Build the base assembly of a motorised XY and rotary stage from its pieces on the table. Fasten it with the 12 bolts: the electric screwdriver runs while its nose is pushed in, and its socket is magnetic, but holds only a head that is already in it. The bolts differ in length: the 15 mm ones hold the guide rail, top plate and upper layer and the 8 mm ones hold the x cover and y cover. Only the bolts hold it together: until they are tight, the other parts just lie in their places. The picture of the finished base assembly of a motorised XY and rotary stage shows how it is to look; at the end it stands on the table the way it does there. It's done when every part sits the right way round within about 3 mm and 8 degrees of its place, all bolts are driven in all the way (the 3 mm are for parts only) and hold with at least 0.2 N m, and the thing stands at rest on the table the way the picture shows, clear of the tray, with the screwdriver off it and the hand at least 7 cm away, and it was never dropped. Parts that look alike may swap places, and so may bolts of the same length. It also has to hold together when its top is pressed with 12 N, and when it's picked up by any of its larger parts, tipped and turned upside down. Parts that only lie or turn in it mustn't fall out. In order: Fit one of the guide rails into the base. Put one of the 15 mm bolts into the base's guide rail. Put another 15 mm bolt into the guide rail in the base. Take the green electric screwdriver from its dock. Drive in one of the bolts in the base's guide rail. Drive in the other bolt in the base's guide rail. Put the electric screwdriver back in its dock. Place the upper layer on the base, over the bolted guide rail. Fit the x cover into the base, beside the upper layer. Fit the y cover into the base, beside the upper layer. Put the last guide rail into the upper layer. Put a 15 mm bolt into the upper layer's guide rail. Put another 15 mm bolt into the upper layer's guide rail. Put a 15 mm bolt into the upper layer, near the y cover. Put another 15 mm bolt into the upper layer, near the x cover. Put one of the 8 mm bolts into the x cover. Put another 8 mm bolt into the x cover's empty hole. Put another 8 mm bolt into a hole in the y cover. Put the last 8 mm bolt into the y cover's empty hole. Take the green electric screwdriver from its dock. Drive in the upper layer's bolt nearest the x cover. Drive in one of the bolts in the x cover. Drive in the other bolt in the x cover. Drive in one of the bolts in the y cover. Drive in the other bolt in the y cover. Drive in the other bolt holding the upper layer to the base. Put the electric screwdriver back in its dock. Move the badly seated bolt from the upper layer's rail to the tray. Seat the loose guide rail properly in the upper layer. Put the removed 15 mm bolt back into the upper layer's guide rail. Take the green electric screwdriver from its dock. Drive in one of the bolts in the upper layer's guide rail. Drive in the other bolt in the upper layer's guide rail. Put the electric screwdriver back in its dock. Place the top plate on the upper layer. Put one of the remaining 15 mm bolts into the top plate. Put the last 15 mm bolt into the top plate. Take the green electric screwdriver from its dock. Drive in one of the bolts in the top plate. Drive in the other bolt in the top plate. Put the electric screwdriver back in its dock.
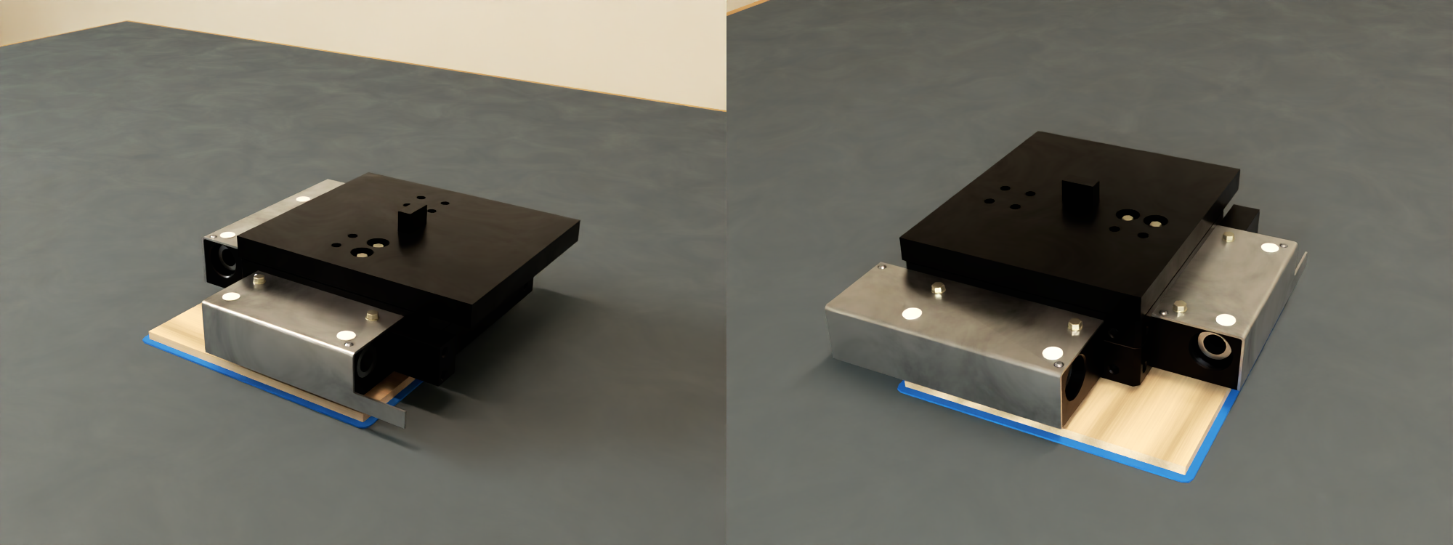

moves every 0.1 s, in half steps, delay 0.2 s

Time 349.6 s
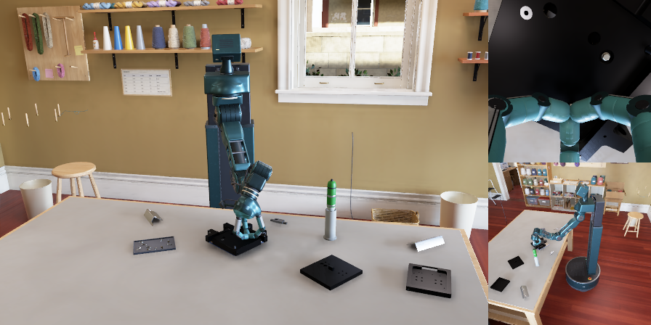C518 R499688617500600500574500568001t500492637i508505636m493504636e497660686

hold
hold
hold
hold
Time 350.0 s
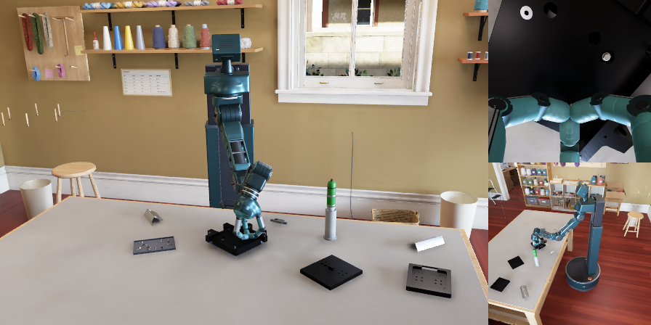C518 R499688617500600500574500568001t500492637i508505635m493504636e497660686

hold
R500500500
R500496500
R500494500
R500494500
Rm502499498
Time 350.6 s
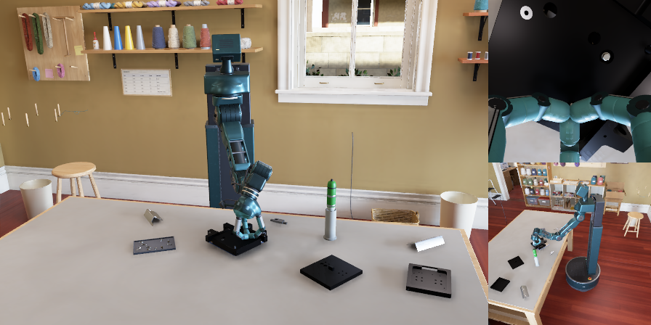C518 R499688617500600500574500568001t500492637i508505636m493504636e497660686

hold
R498500500
hold
hold
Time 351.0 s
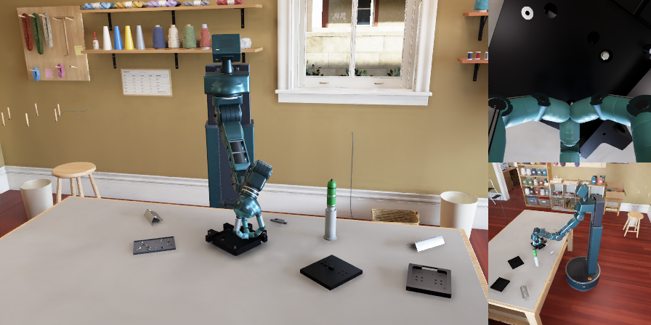C518 R499688617500600500574500568001t500492637i508505636m493504636e497660686

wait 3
R500502500
R500506500
hold
hold
